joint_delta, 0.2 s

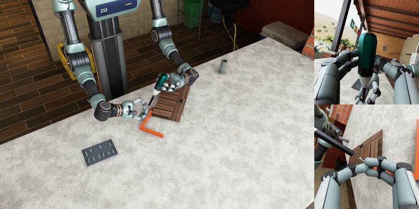R joints 17 6 63 73 -85 51, 517 -78 96, 7 91 -40, 49 -38 -79, 0, tips 0 -5 128, 12 4 129, -12 4 130. L joints 19 -4 56 111 -83 -5, 548 -11 257, 18 -91 37, -97 -11 22, 27, tips 0 23 145, 12 -21 147, -12 -22 146. Torso joints 781. Base. Camera 1252 -496 964, -59 39 -70, 55 84 0

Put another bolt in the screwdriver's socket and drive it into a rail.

R499499508499498507500t500501500i500499500m500499500 L500500501500500501485t500473488i500523491m500521492 B500500500
